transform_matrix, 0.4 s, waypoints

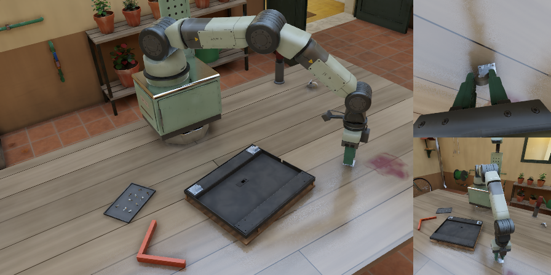R 506 353 32, 0 0 -100, -57 82 0, 26. Camera 1191 -469 869, -73 35 -58, 48 87 -9
matrix: -0.825 -0.566 0.002 0.506 -0.566 0.825 0.005 0.353 -0.005 0.003 -1.000 0.032; gripper: 0.026

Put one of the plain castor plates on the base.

matrix: -0.869 -0.496 0.003 0.507 -0.495 0.869 0.005 0.344 -0.005 0.003 -1.000 0.054; gripper: 0.000
